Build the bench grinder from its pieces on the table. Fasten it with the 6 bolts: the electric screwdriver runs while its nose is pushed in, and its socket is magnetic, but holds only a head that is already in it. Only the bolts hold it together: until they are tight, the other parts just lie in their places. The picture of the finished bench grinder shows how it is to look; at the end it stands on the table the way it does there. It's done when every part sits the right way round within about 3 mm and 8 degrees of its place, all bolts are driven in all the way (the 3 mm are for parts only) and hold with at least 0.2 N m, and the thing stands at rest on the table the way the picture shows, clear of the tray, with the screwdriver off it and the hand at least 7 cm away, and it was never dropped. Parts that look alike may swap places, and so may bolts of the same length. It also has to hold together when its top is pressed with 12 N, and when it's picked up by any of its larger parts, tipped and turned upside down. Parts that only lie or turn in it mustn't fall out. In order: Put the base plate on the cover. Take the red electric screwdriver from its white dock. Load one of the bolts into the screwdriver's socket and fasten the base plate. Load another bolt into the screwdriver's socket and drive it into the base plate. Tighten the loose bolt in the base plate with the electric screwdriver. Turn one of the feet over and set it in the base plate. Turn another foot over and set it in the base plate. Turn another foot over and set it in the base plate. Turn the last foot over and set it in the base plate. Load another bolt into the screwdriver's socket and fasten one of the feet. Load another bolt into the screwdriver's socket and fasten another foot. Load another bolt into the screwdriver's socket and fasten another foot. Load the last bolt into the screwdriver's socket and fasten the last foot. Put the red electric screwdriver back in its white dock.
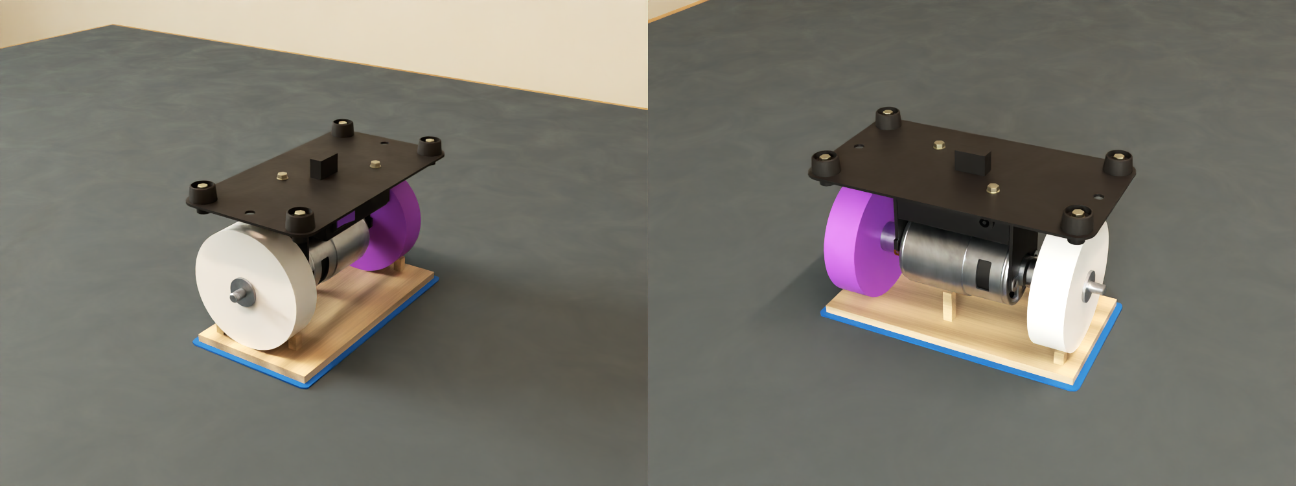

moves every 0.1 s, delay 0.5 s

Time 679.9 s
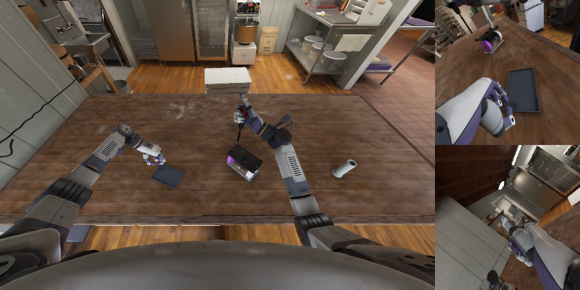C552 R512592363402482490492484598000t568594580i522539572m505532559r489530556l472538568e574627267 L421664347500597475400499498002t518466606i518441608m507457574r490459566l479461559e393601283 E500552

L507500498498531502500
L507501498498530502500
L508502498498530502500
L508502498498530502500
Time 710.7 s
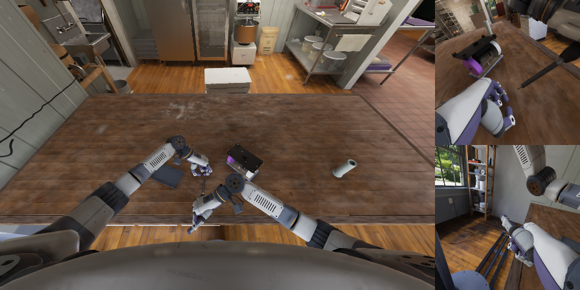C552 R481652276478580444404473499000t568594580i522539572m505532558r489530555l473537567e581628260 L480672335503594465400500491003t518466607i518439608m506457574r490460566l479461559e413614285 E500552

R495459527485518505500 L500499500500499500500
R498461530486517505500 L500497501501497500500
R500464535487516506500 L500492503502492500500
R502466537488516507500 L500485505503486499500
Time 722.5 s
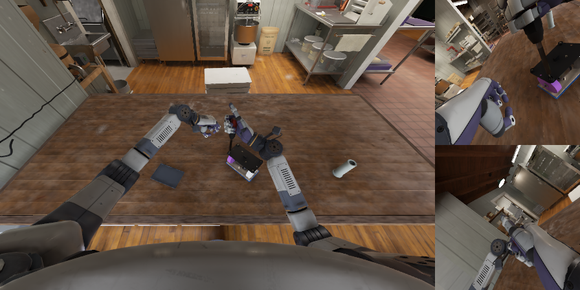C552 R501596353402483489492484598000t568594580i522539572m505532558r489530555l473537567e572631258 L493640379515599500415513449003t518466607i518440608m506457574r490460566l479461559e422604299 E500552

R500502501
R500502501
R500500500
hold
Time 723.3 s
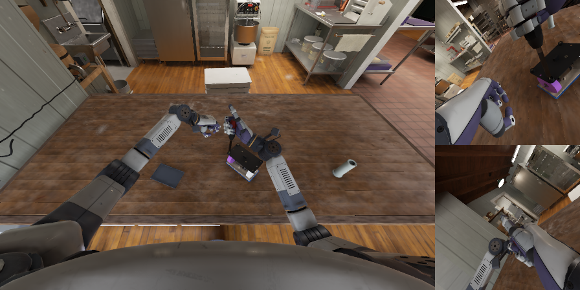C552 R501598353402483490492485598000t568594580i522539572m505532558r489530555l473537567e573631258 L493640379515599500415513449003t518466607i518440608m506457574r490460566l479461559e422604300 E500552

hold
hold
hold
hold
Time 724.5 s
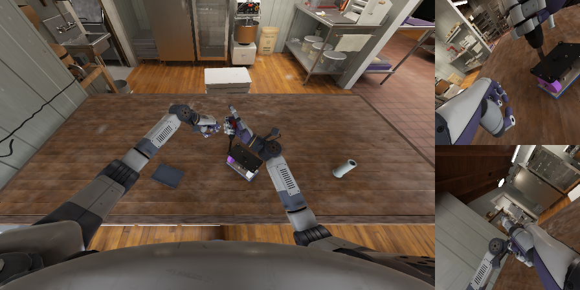C552 R501598353402483490492484598000t568594580i522539572m505532558r489530555l473537567e573631258 L493640379515599500415513449003t518466607i518440608m506457574r490460566l479461559e422604300 E500552

hold
hold
hold
Re489503497
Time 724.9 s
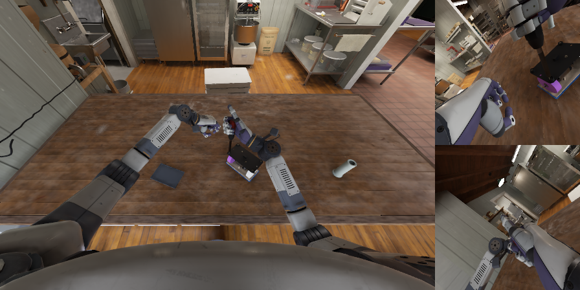C552 R500598353402484490492484598000t568594580i522539572m505532558r489530555l473537567e573631258 L493640379515599500415513449003t518466607i518440608m506457574r490460566l479461559e421604300 E500552

hold
hold
hold
R500500500
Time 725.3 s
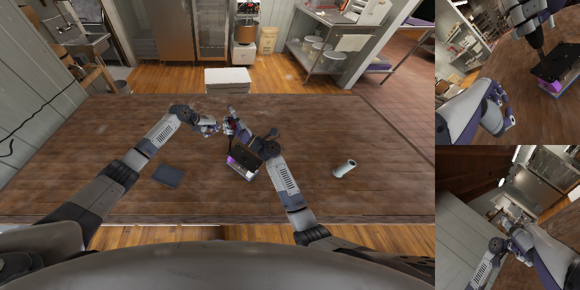C552 R500598353402484489492484598000t568594580i522539572m505532558r489530555l473537567e573631258 L493640379515599500415513449003t518466607i518440608m506457574r490460566l479461559e422604300 E500552

R501500500
R502499500
hold
R502499499
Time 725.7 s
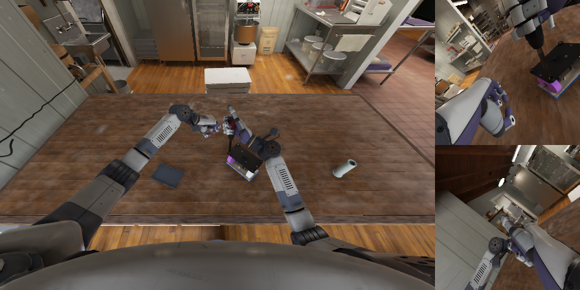C552 R500598353402484489492484598000t568594580i522539572m505532558r489530555l473537567e571631258 L493640379515599500415513449003t518466607i518440608m506457574r490460566l479461559e422604300 E500552

hold
hold
R500500500
hold
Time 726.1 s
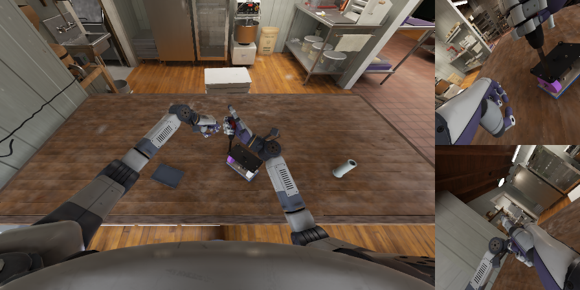C552 R500598353402484489492484598000t568594580i522539572m505532558r489530555l473537567e571631257 L493640379515599500415513449003t518466607i518440608m506457574r490460566l479461559e422604300 E500552

hold
hold
hold
hold
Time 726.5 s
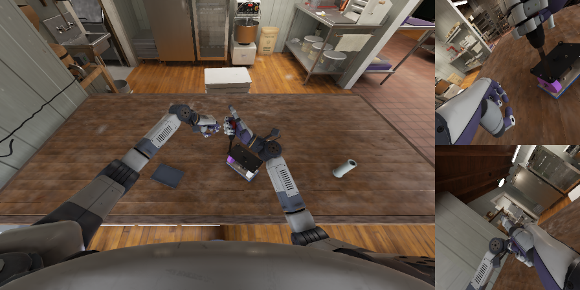C552 R501598352402483489492484598000t568594580i522539572m505532558r489530555l473537567e571631257 L493640379515599500415513449003t518466607i518440608m506457574r490460566l479461559e421604299 E500552

hold
hold
Re493502498
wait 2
R500500500
R500501500e504499501
Re508498501
R500501501e510497502
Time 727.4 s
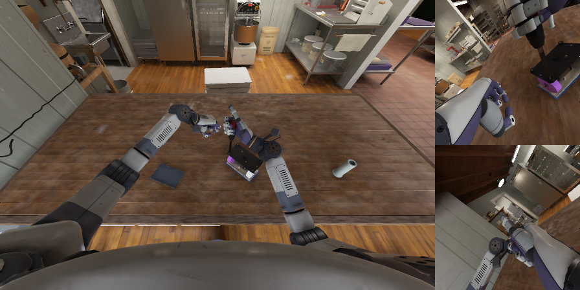C552 R501598352402483490492485598000t568594580i522539572m505532558r489530555l473537567e568632257 L493640379515599500415513449003t518466607i518440608m506457574r490460566l479461559e421604299 E500552

Re509497503
R501501501
R500502501
hold
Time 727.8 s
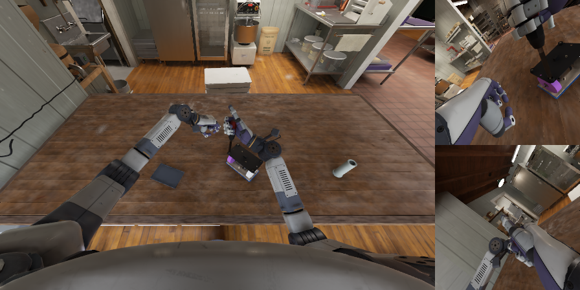C552 R500598352402483489492484598000t568594580i522539572m505532558r489530555l473537567e569632257 L493640379515599500415513449003t518466607i518440608m506457574r490460566l479461559e421604299 E500552

R500500500
hold
hold
hold
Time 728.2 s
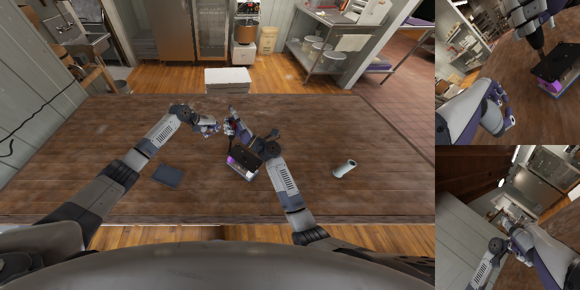C552 R501599353402483489492484598000t568594580i522539572m505532558r489530555l473537567e571631257 L493640379515599500415513449003t518466607i518440608m506457574r490460566l479461559e422604299 E500552

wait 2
R500500500
R500501500
hold
R499502499
R498502499
R498502499
R498502499
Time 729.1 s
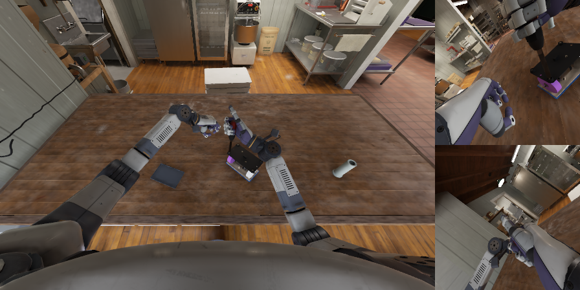C552 R501599353402483490492484598000t568594580i522539572m505532558r489530555l473537567e571631257 L493640379515599500415513449003t518466607i518440608m506457574r490460566l479461559e422604299 E500552

hold
hold
R500502500
hold
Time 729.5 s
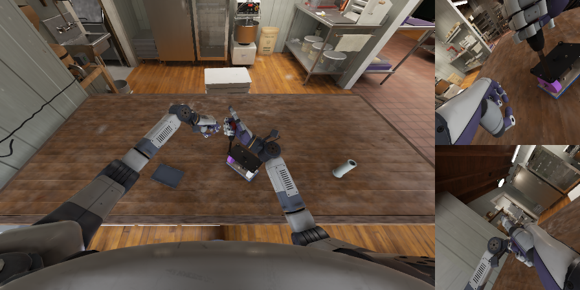C552 R500599353402483489492484598000t568594580i522539572m505532558r489530555l473537567e571631257 L493640379515599500415513449003t518466607i518440608m506457574r490460566l479461559e422604300 E500552

Re493502497
hold
hold
hold
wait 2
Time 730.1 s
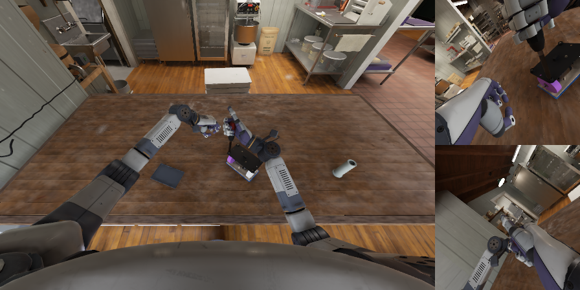C552 R500600353402484489492484598000t568594580i522539572m505532558r489530555l473537567e571631257 L493640379515599500415513449003t518466607i518440608m506457574r490460566l479461559e422604300 E500552

R501501501
R502501501
hold
R502501501
hold
R502502501
hold
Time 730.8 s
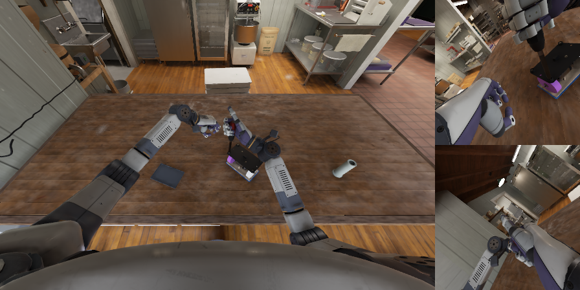C552 R500599353402484489492484598000t568594580i522539572m505532558r489530555l473537567e570631257 L493640379515599500415513449003t518466607i518440608m506457574r490460566l479461559e422604300 E500552

R501501500
hold
hold
hold
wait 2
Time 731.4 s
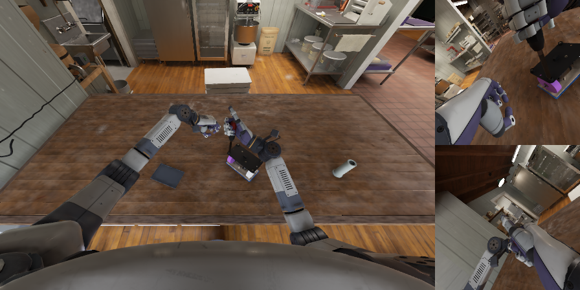C552 R501599353402483489492484598000t568594580i522539572m505532558r489530555l473537567e570631257 L493640379515599500415513449003t518466607i518440608m506457574r490460566l479461559e422604300 E500552

hold
Re491502498
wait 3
R501501501
R500501502
hold
R499501502
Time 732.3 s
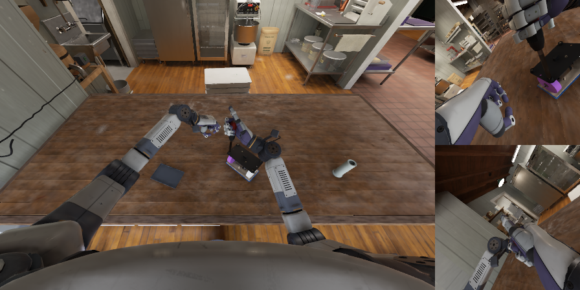C552 R501599353402483489492484598000t568594580i522539572m505532558r489530555l473537567e568632257 L493640379515599500415513449003t518466607i518440608m506457574r490460566l479461559e422604300 E500552

R500500502
hold
R500501502
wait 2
R500500500
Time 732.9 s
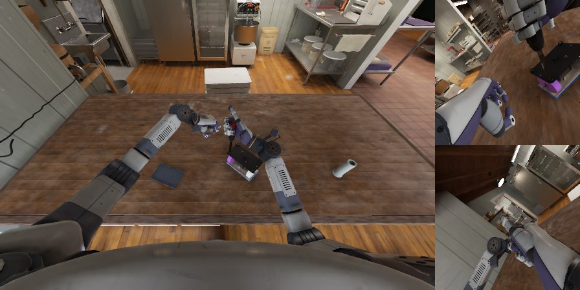C552 R501599353402484489492485598000t568594580i522539572m505532558r489530555l473537567e568632257 L493640379515599500415513449003t518466607i518440608m506457574r490460566l479461559e422604300 E500552

hold
hold
hold
hold
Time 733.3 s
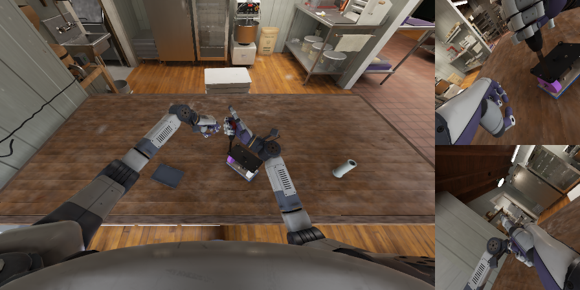C552 R501599354402484490492485599000t568594580i522539572m505532558r489530555l473537567e568632258 L493640379515599500415513449003t518466607i518440608m506457574r490460566l479461559e422604300 E500552

hold
Re492502499
hold
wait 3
R500501498
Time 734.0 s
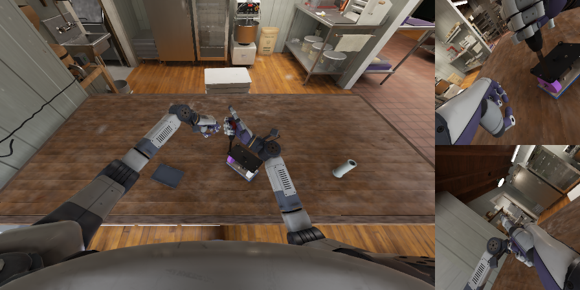C552 R501599354402484490492485598000t568594580i522539572m505532558r489530555l473537567e567632257 L493640379515599500415513449003t518466607i518440608m506457574r490460566l479461559e422604300 E500552

hold
R499501497
hold
R499501498
R500501498
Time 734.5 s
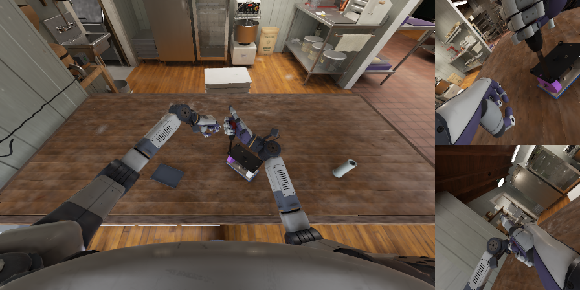C552 R501599354402483490492485599000t568594580i522539572m505532558r489530555l473537567e566632257 L493640379515599500415513449003t518466607i518440608m506457574r490460566l479461559e421604300 E500552

hold
hold
hold
hold
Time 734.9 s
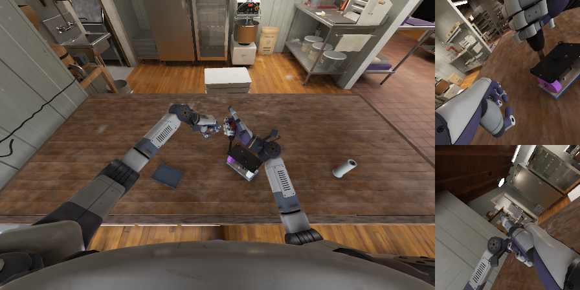C552 R501599353402484489492484598000t568594580i522539572m505532558r489530555l473537567e566632256 L493640379515599500415513449003t518466607i518440608m506457574r490460566l479461559e422604300 E500552

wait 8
R500501501
R499501502
hold
R499501502
R499501502
R499500503
hold
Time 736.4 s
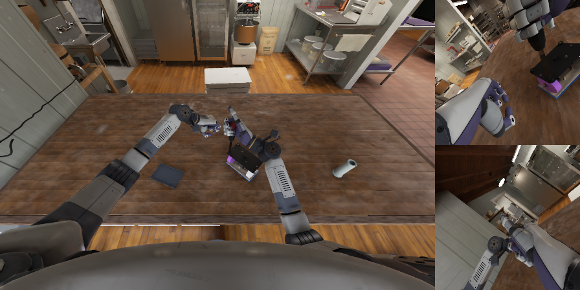C552 R501599352402484489492484598000t568594580i522539572m505532558r489530555l473537567e566632256 L493640379515599500415513449003t518466607i518440608m506457574r490460566l479461559e422604300 E500552

R500500502
hold
hold
hold
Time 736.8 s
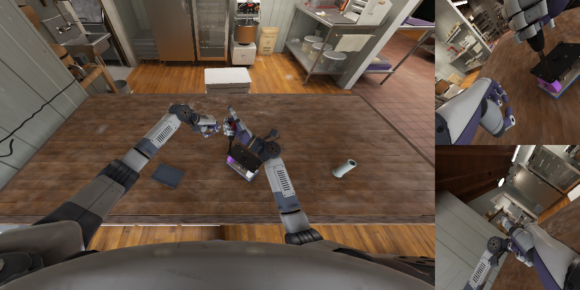C552 R500599353402484490492484598000t568594580i522539572m505532558r489530555l473537567e566632257 L493640379515599500415513449003t518466607i518440608m506457574r490460566l479461559e422604300 E500552

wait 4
Re490501498
hold
hold
R500501499e502500499
R500501498e506500499
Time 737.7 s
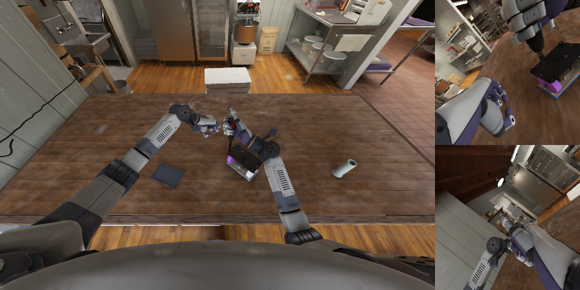C552 R500599354402484490492485599000t568594580i522539572m505532558r489529555l473537567e566632257 L493640379515599500415513449003t518466607i518440608m506457574r490460566l479461559e422604300 E500552

R500501497e508500498
R500502498e508499499
R499503499e507499499
R499504500e507499500
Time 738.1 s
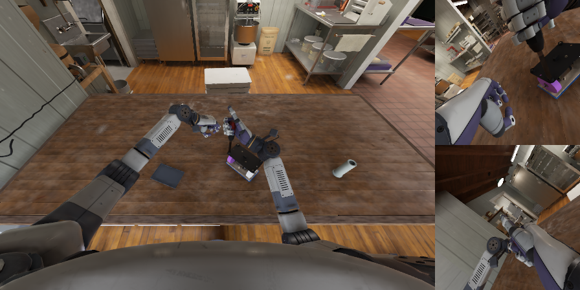C552 R500600353402484490492485599000t568594580i522539572m505532558r489529555l473537567e564632256 L493640379515599500415513449003t518466607i518440608m506457574r490460566l479461559e422604300 E500552

R499505500e507499500
R498505500e506499500
hold
hold
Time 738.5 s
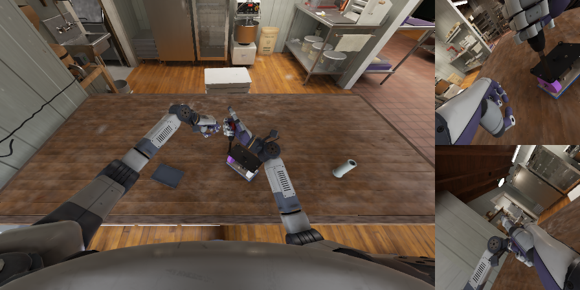C552 R500600353402484489492484598000t568594580i522539572m505532558r489530555l473537567e567632256 L493640379515599500415513449003t518466607i518440608m506457574r490460566l479461559e422604300 E500552

hold
hold
hold
hold
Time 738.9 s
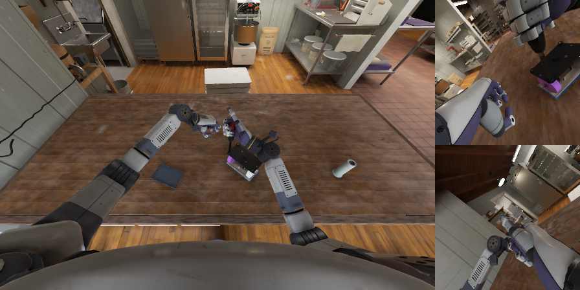C552 R500600353402485489492484598000t568594580i522539572m505532558r489530555l473537567e570632257 L493640379515599501415513449003t518466607i518440608m506457574r490460566l479461559e422604300 E500552

hold
hold
hold
hold
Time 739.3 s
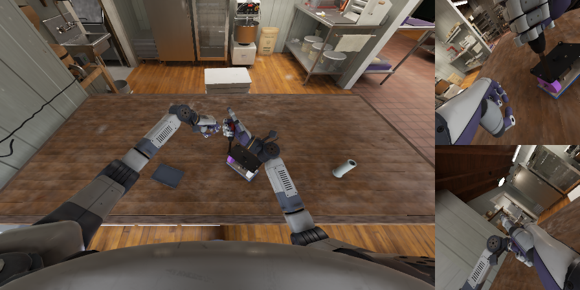C552 R500600353402485489492484598000t568594580i522539572m505532558r489530555l473537567e570631257 L493640379515599500415513449003t518466607i518440608m506457574r490460566l479461559e422604300 E500552

hold
hold
hold
hold
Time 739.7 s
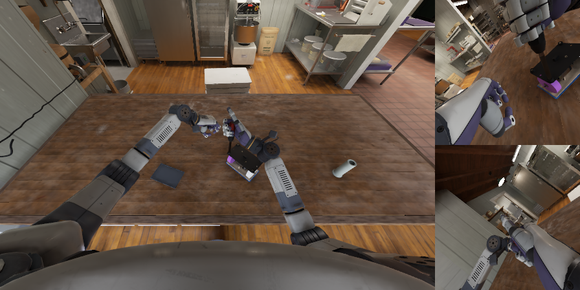C552 R500600353402485489492484598000t568594580i522539572m505532558r489530555l473537567e570631257 L493640379515599500415513449003t518466607i518440608m506457574r490460566l479461559e422604300 E500552

hold
hold
R499503500
R499504500
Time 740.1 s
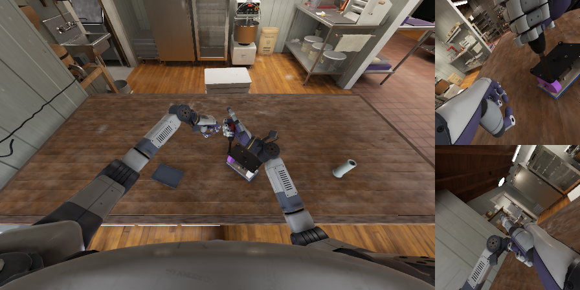C552 R500601353402485489492484598000t568594580i522539572m505532558r489530555l473537567e570631257 L493640379515599500415513449003t518466607i518440608m506457574r490460566l479461559e422604300 E500552

hold
hold
R499504500
hold
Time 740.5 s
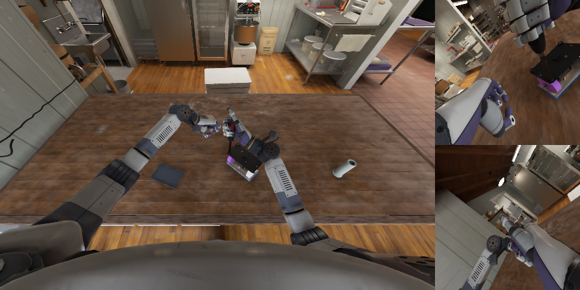C552 R500601353402485489492484598000t568594580i522539572m505532558r489530555l473537567e570631257 L493640379515599500415513449003t518466607i518440608m506457574r490460566l479461559e422604300 E500552

hold
hold
hold
R500504500
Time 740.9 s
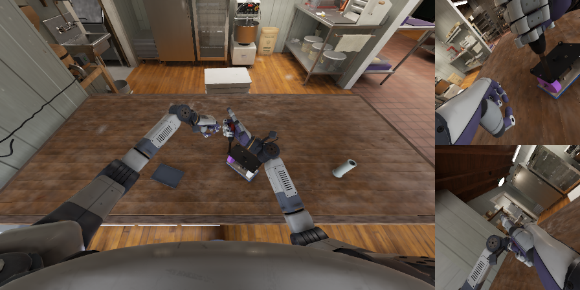C552 R500601353402485489492484598000t568594580i522539572m505532558r489530555l473537567e570631257 L493640379515599501415513449003t518466607i518440608m506457574r490460566l479461559e422604300 E500552

hold
hold
hold
R499504501
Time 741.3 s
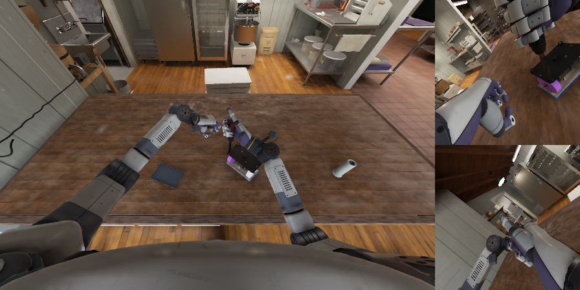C552 R499601353402485489492484598000t568594580i522539572m505532558r489530555l473537567e570631257 L493640379515599500415513449003t518466607i518440608m506457574r490460566l479461559e422604300 E500552

hold
hold
hold
hold
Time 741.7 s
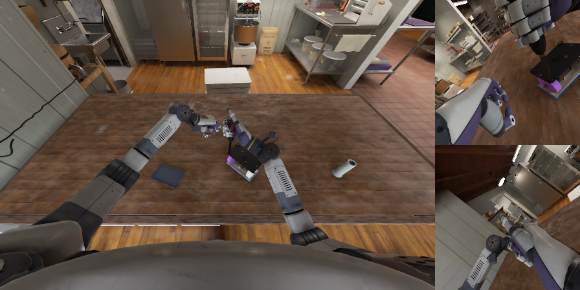C552 R500601353402485489492483598000t568594580i522539572m505532558r489530555l473537567e570632257 L493640379515599501415513449003t518466607i518440608m506457574r490460566l479461559e422604300 E500552

R500504500
hold
hold
hold
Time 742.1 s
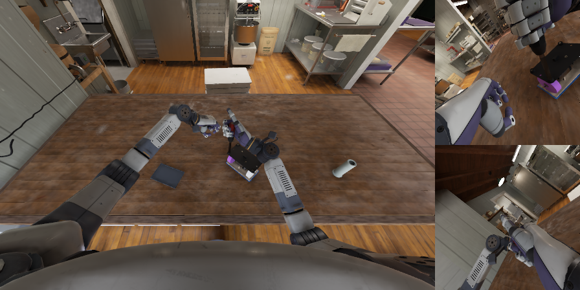C552 R499602353402485489492484598000t568594580i522539572m505532558r489530555l473537567e570632257 L493640379515599501415513449003t518466607i518440608m506457574r490460566l479461559e422604300 E500552

Ri500500497r499502497
hold
Rl500500497
hold
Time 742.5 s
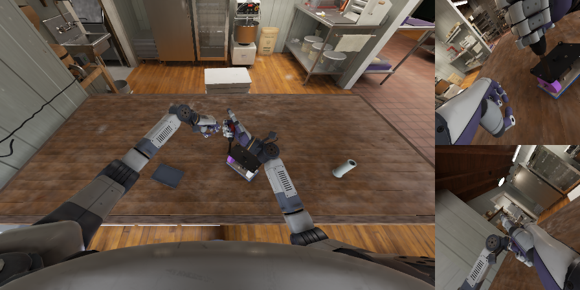C552 R500602353402485489492484598000t568594580i522538572m505532558r489529555l473537567e570632257 L493640379515599501415513449003t518466607i518440608m506457574r490460566l479461559e422604300 E500552

hold
Re478505493
hold
hold
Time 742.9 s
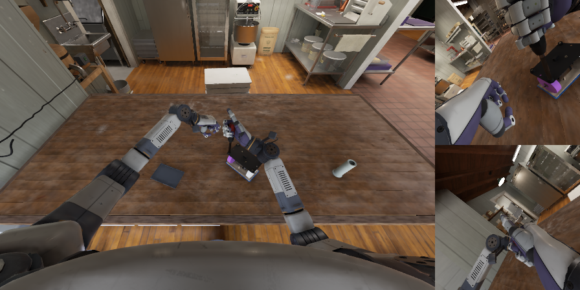C552 R500602353402485489492484598000t568594580i522538572m505532558r489530555l473537567e570632257 L493640379515599501415513449003t518466607i518440608m506457574r490460566l479461559e422604300 E500552

hold
hold
hold
R499504500
